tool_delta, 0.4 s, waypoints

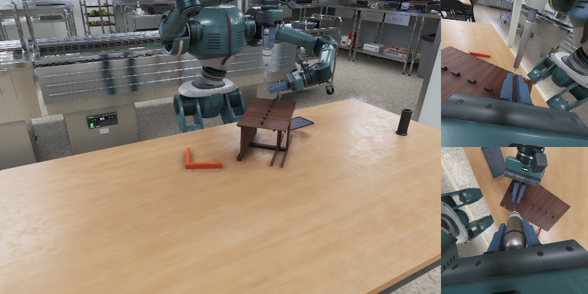R 179 228 1323, 1 100 1, 43 0 -90, 34. L 206 409 1323, -93 35 4, 4 0 100, 9. Base. Camera 621, 0 45 89, 100 0 0

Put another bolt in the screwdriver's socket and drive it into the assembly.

R455500523500500500466 L474490480499476501501 B500500500
